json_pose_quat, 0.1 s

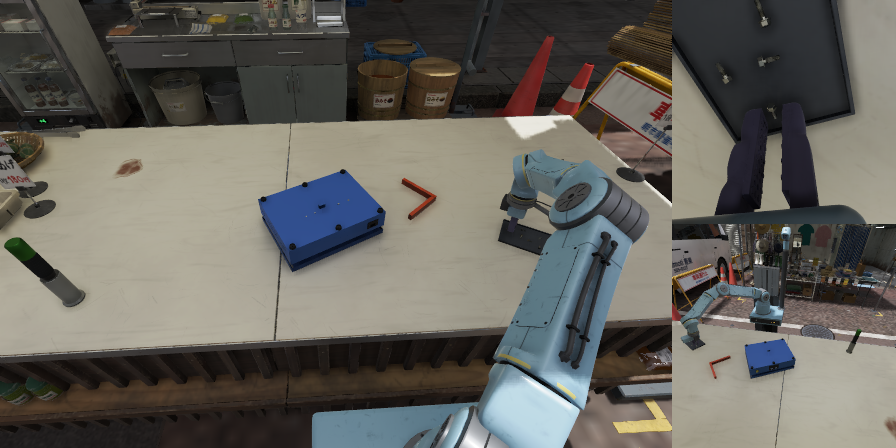R 630 -362 30, -8 -10 -99, -78 63 0, 12. Base. Camera 20 180 701, 69 -4 -72, -6 -100 0
{"arm": {"position": [0.630, -0.362, 0.030], "rotation": [0.059, 0.431, -0.900, 0.030], "gripper": 0.012}, "base": [0.000, 0.000, 0.000]}

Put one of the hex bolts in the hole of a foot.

{"arm": {"position": [0.629, -0.366, 0.027], "rotation": [-0.001, 0.424, -0.906, 0.002]}}
